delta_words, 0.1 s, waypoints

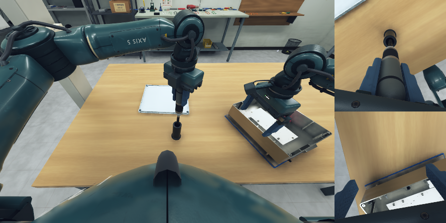R 312 337 267, 0 100 0, -18 0 98, 110. L 44 285 312, 0 100 1, 71 0 -70, 29. Base. Head 0 48. Camera 534, 0 74 67, 100 0 0

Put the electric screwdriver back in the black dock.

R right 0 cw 1 L left 1 down 15 cw 1 close 14 B500500500 E502500
